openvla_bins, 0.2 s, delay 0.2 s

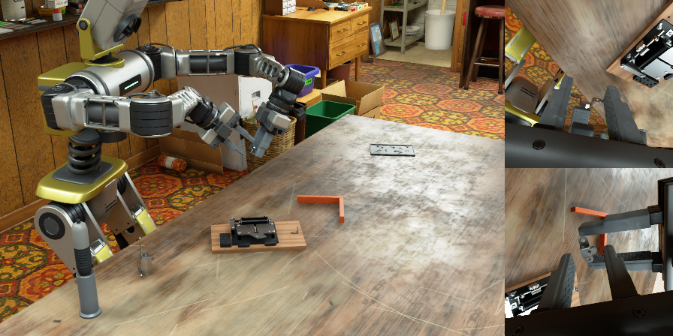R -19 -63 1837, 70 51 50, 64 -76 -12, 32. L 12 -49 1855, -44 87 24, 33 40 -85, 35. Base. Camera 853, -2 -92 -38

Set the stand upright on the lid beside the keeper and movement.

129 128 129 128 128 128 55 128 128 128 128 128 128 0 128 128 128
